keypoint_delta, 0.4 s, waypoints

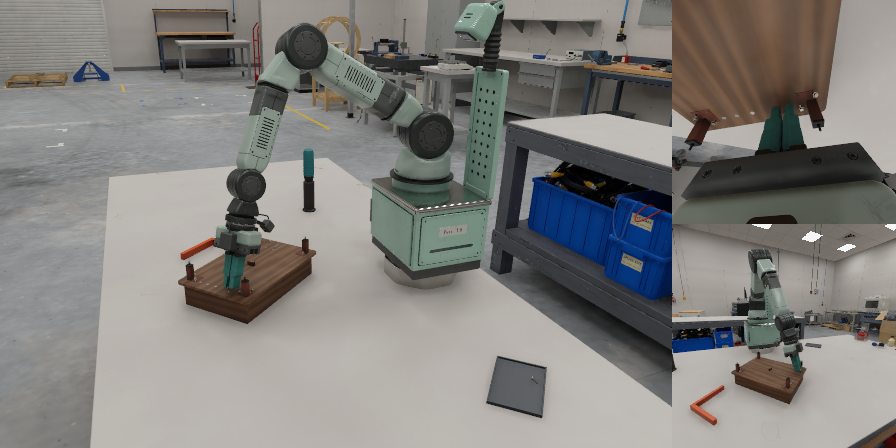R -231 571 1062, -15 95 -28, 88 0 -47, 6. Camera 659, 0 37 93, 100 -1 0

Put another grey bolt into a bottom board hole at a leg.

R500505500505499497495499503
